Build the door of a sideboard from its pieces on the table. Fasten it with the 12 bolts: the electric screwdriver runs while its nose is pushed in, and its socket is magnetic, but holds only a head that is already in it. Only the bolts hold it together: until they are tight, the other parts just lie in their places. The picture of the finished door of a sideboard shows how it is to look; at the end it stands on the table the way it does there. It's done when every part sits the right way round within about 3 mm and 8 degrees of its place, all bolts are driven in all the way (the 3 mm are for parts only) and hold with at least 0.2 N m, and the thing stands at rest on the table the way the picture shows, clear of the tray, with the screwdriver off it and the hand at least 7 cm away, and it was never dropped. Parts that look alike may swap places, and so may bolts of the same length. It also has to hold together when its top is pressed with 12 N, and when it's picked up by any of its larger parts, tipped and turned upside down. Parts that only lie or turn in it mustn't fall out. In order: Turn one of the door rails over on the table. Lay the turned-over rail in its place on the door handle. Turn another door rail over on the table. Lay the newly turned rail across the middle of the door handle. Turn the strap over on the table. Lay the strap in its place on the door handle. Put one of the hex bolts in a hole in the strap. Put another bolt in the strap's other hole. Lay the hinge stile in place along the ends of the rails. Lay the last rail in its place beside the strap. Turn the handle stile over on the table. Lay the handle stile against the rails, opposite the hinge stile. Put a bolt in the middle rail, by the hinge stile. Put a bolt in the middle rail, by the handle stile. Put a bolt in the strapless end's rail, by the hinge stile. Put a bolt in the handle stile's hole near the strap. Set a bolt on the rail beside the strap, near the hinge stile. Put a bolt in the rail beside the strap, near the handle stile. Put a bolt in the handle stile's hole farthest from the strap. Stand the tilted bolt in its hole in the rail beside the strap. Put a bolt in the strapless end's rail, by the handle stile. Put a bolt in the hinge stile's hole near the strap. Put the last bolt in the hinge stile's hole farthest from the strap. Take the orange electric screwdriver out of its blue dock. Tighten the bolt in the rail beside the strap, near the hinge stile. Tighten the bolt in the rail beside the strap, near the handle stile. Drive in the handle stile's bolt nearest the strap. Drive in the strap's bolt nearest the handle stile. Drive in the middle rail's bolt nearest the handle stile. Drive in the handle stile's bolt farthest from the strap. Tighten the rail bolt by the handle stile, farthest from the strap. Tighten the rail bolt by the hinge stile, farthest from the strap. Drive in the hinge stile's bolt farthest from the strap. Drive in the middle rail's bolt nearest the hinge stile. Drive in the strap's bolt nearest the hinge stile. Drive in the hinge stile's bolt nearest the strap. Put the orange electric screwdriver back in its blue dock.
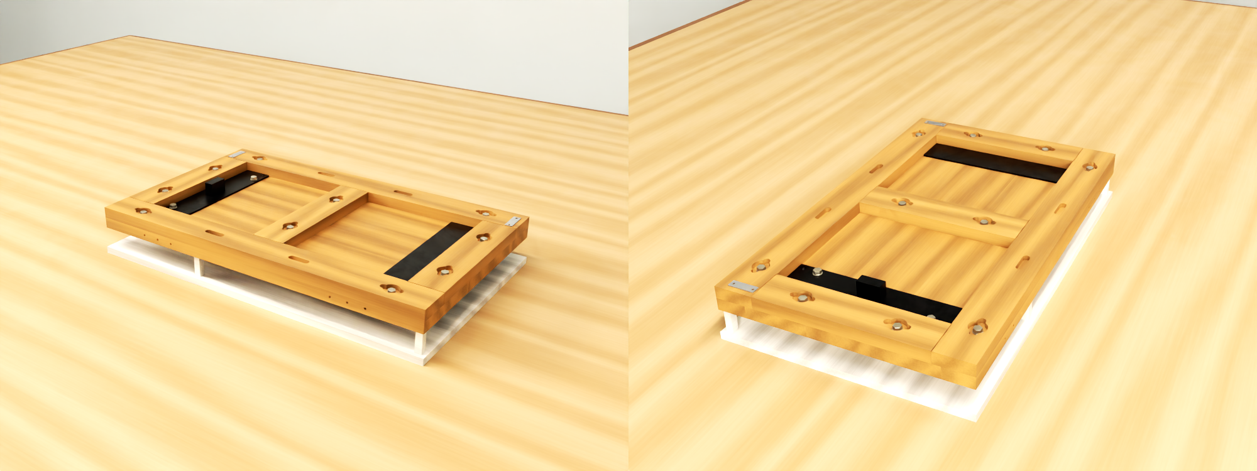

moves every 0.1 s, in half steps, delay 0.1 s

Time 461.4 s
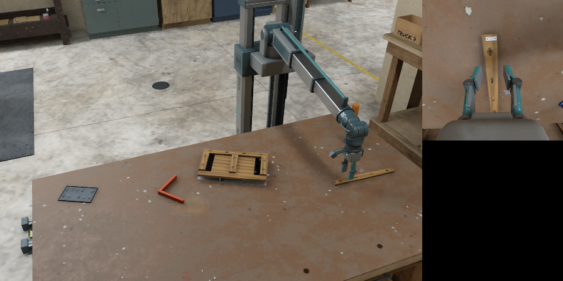C535 R648797608499600500472500596044e644738633

R612482530
R597484528
R579488522
R556492513
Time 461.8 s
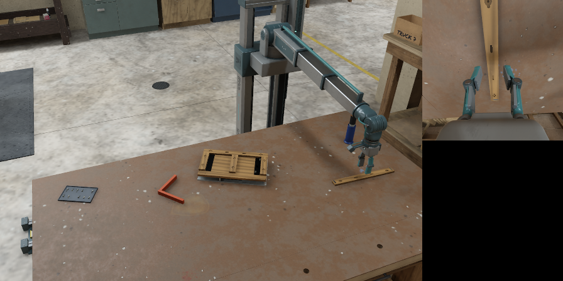C535 R665794613499600500472500596044e657736637

R532496507
hold
hold
hold
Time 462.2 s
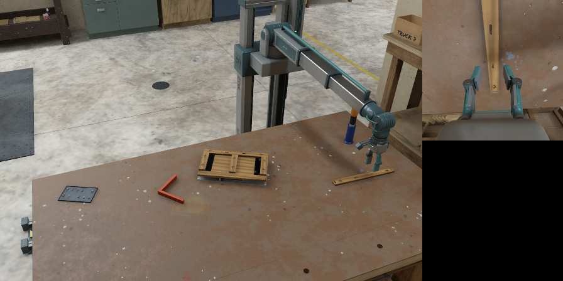C535 R672793615499600500472500596044e663735638

hold
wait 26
R503514500500498500500
R505534503
R508550504
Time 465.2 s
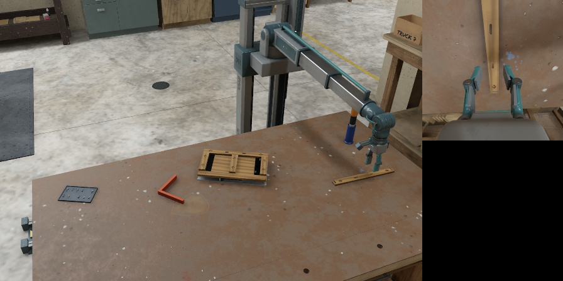C535 R672794615500600500472500596044e663735638

R504554502500498500500
R500546500
R497536500
R498524501
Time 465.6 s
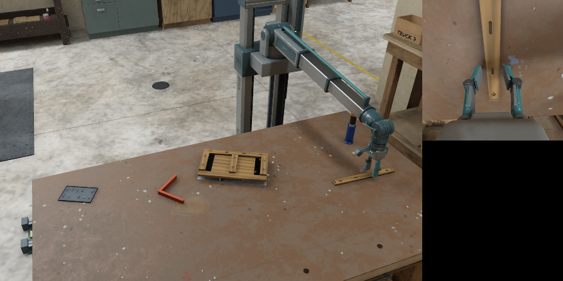C535 R673802615499600500471500596044e664743638

hold
hold
R500500500500500500477
hold
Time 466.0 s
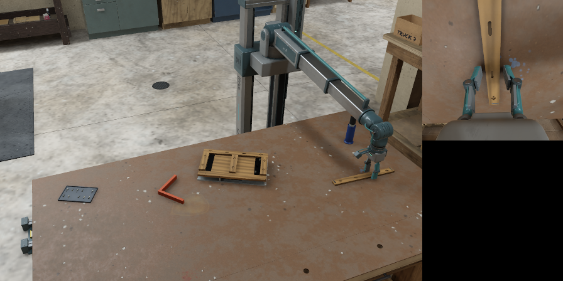C535 R673805615500600500470500596043e664745638

hold
hold
hold
hold
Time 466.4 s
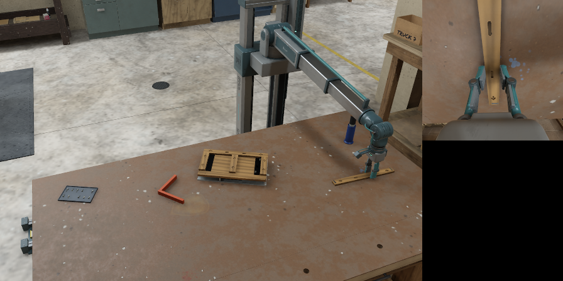C535 R673805615500600500470500596028e664745638

hold
R500500500500500500490
hold
hold
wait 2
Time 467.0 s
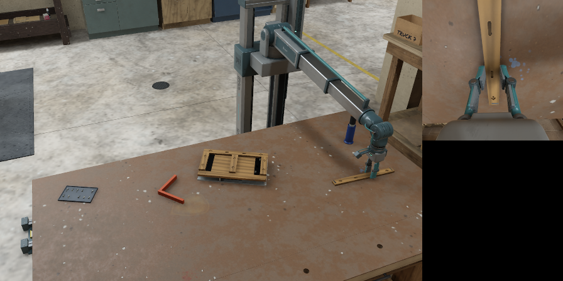C535 R673805615500600500471500596028e664745638

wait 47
R500496500
R499476498
R493452498
R473438496500502500500
R449438496500504500500
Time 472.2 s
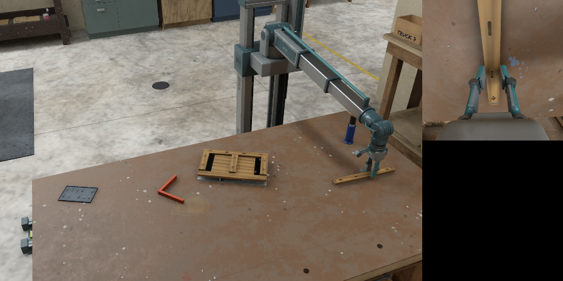C535 R672801615500600500470500596028e663742638

R418454493500508500500
R395472494500510500500
R378488496500510500500
R368492496500510500500
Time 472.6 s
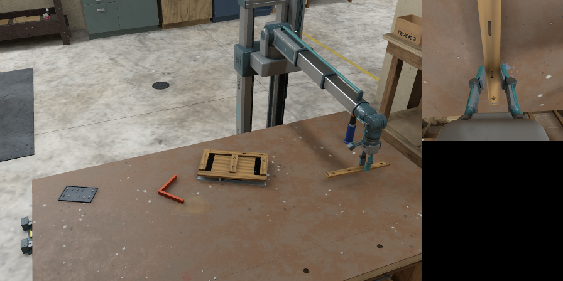C535 R661793614500600500474500597028e653735638

R364492497500512500500
R366490496500512500500
R364488497500512500500
R364488497500512503500
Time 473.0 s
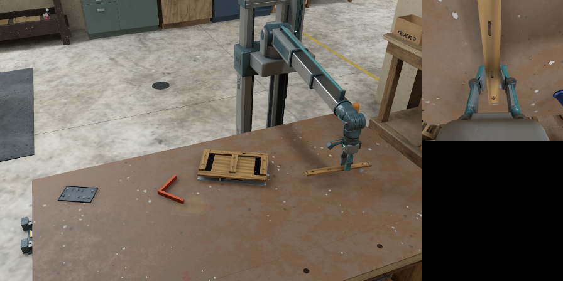C535 R636791613500600500481500598028e627733638

R364488497500512503500
R366490496500510503500
R366492496500510500500
R366492496500512500500
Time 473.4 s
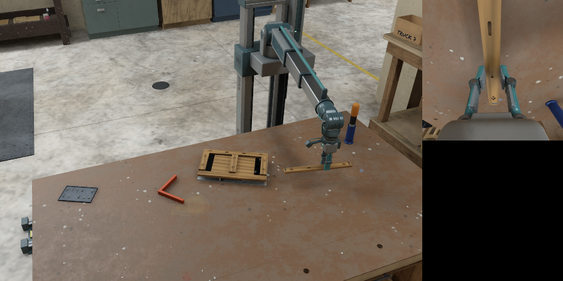C535 R615790612500600500487500599028e612732638

R364492497500512500500
R362490499500512500500
R362492499500512500500
R361492497500512500500
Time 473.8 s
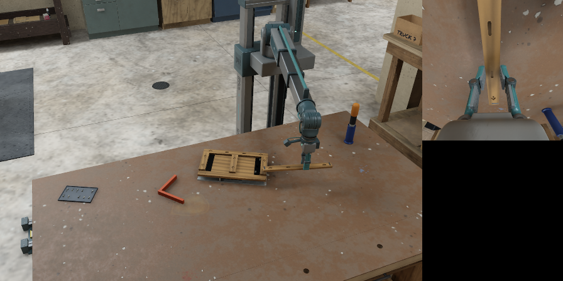C535 R592788612500600500494500600028e592731637

R363494493501510502500
R364494492500510503500
R366494491498512501500
R369492491498512501500
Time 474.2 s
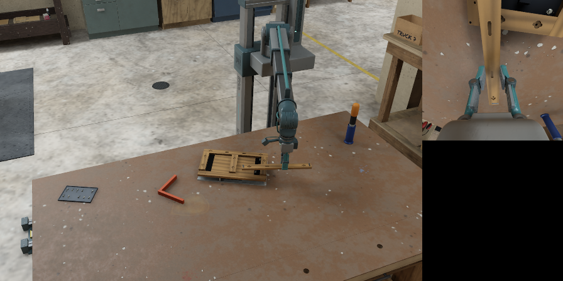C535 R569787611500600500500500600028e571730636

R370488489500512500500
R371486487500512500500
R368486486500512500500
R369488488500512500500
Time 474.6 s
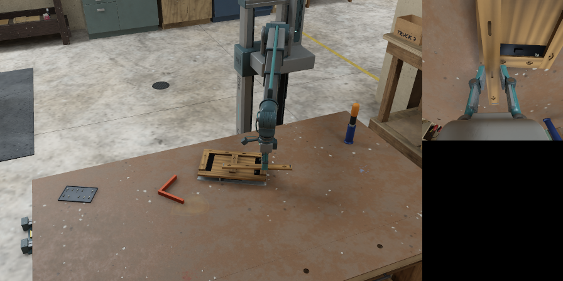C535 R544785609500600500508500600028e546728633

R380498492501510502500
R398510495501508502500
R431526499
R460536502
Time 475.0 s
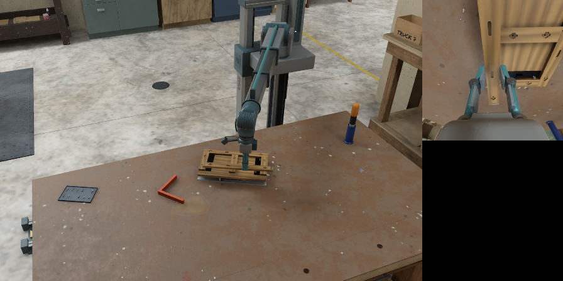C535 R526785607500600500513500599028e533728631

R486530502498502501500
hold
hold
hold
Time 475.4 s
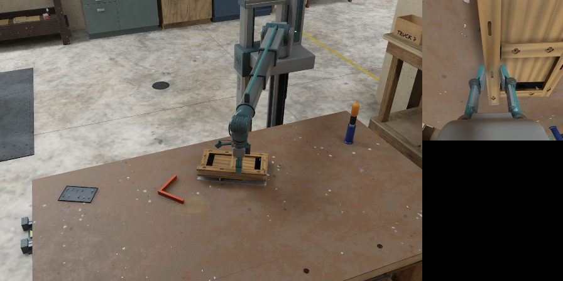C535 R521790607500600500515500599028e528732631

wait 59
R500502500
R501512502
R504520502503498500500
R504524502
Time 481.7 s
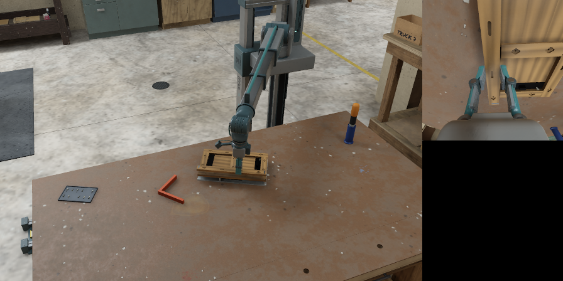C535 R521790607500600499515501599028e528732632

R503520500
R500514503
R501512504
R500508506
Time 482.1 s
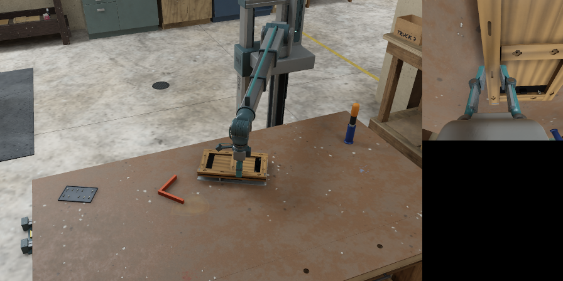C535 R522794607499600501514499599028e529736631

R501506504
R500504503
R500506503
R500508503
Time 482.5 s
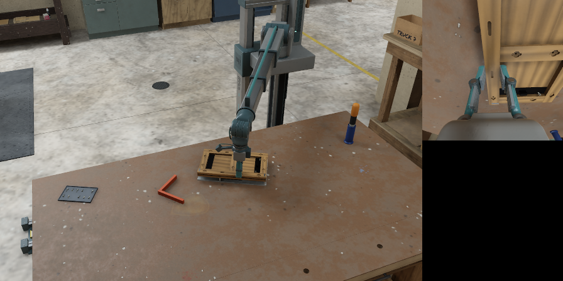C535 R522795608499600501514499599028e529737632

R501508502
hold
R501504502
hold
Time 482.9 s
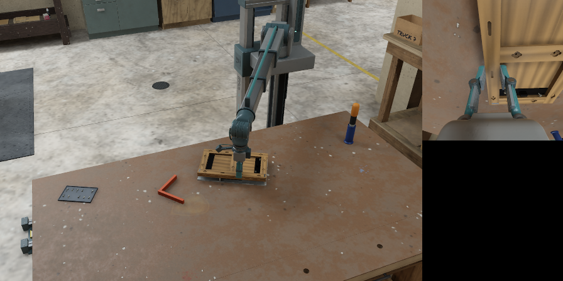C535 R522796608500600500515500599028e529738632

hold
hold
hold
hold
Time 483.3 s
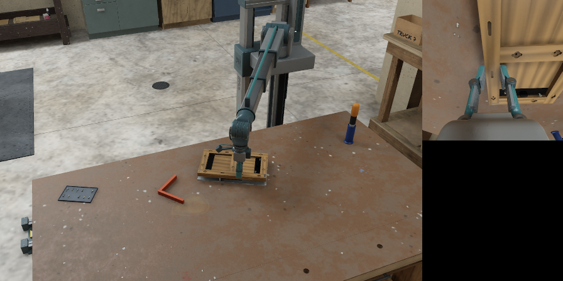C535 R522796608500600500515500599028e529738632

hold
hold
hold
hold
hold
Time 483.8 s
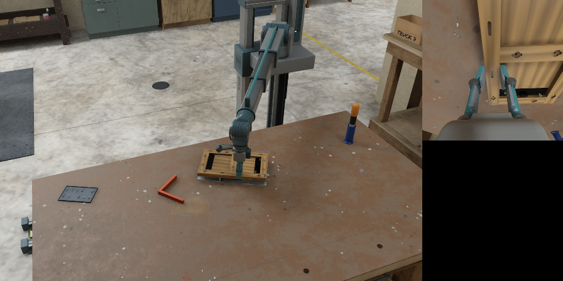C535 R522796608500600500515500599028e529738632

hold
hold
hold
hold
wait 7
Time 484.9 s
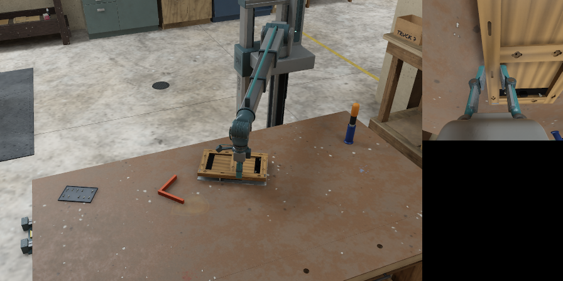C535 R522796608500600500515500599028e529738632

hold
hold
hold
hold
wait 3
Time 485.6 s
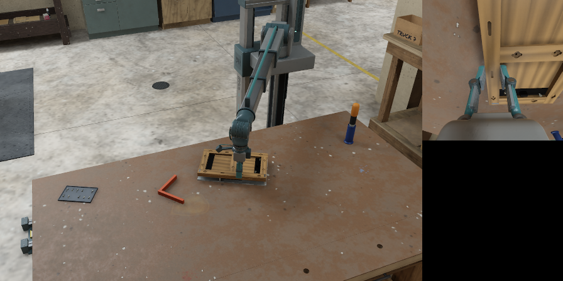C535 R522796608500600500515500599028e529738632

hold
hold
hold
hold
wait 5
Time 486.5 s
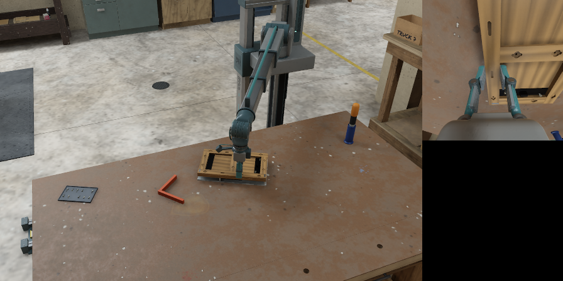C535 R522796608500600500515500599028e529738632

hold
hold
hold
hold
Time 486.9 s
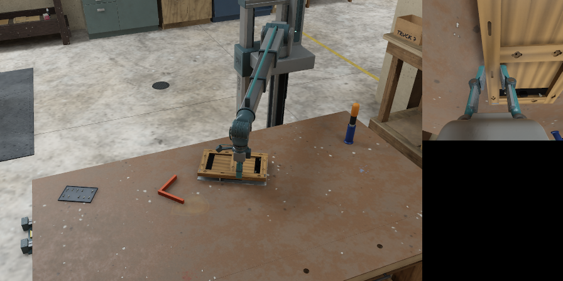C535 R522796608500600500515500599028e529738632

hold
hold
hold
hold
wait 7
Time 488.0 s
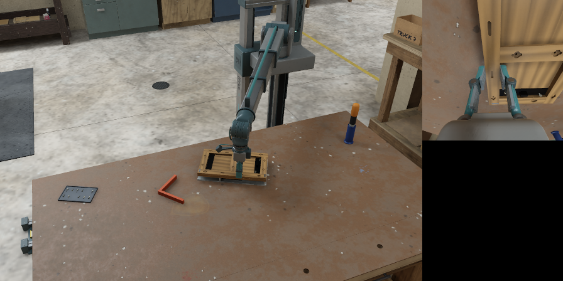C535 R522796608500600500515500599028e529738632

hold
hold
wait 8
R500502503
hold
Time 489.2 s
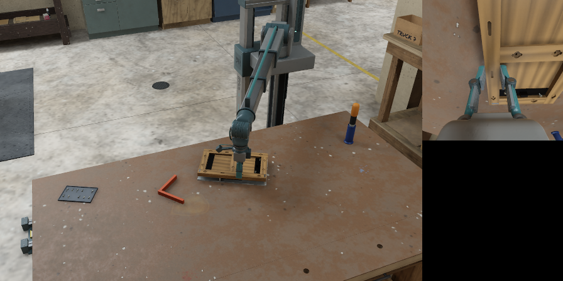C535 R522796608499600500515500599028e529738632

hold
hold
hold
hold
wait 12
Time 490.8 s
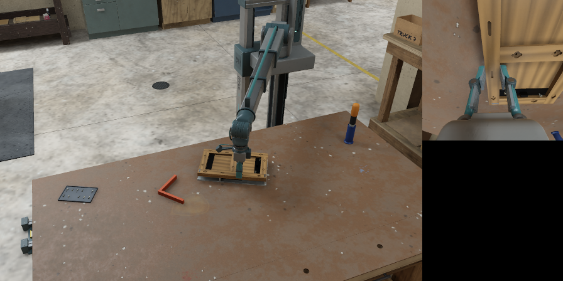C535 R522796608499600500515500599028e529738632

hold
hold
hold
hold
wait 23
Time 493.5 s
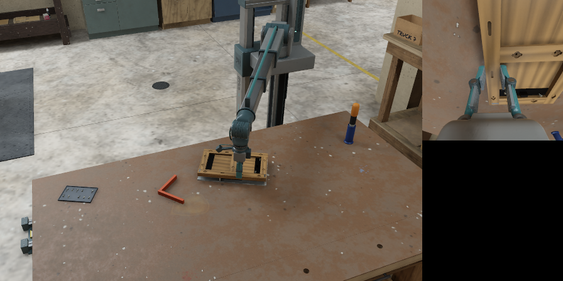C535 R522796608499600500515500599028e529738632

hold
hold
hold
hold
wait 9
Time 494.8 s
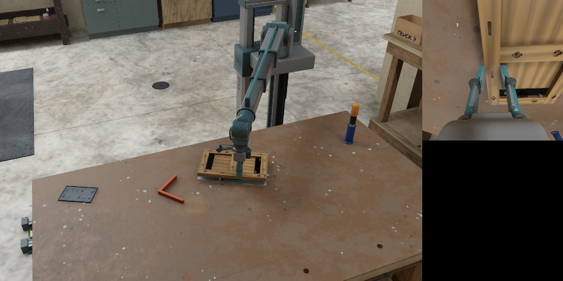C535 R522796608499600500515500599028e529738632

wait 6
R500504503502500499515
R500504503502500499513
hold
hold
R500492497
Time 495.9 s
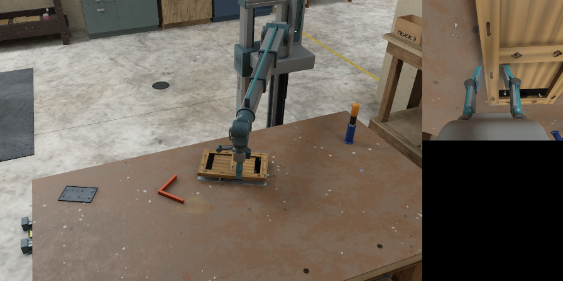C535 R522797609500600501515499599041e529738632

R500474494
R499454493498500501500
R498446494
R496450498
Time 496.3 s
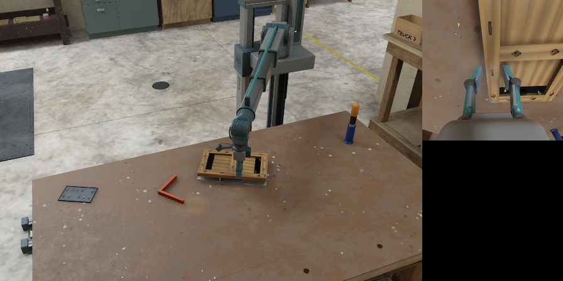C535 R522793608500600501515499599041e529735632

R497468500
hold
hold
hold
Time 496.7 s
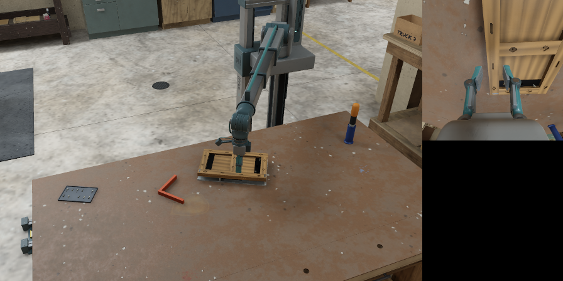C535 R522787608499600500515500599041e529729632

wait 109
B500498500
B500492500
B500484500
B501475500
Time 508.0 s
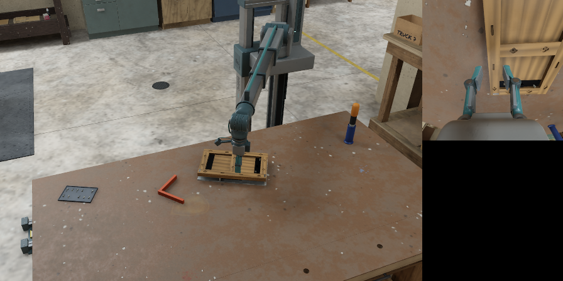C535 R519787607499600500515500599041e526729631

B501466499
B501458499
B501450499
B502444500
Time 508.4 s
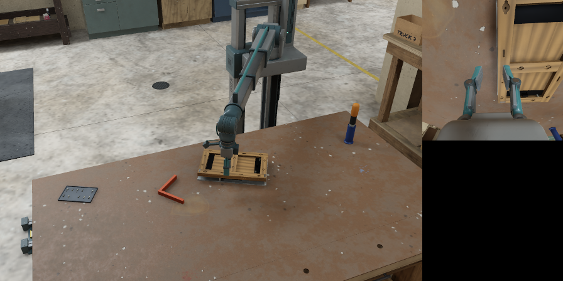C535 R506787603499600500515500599041e515729627

B502438500
B502434500
B502430499
B502428499
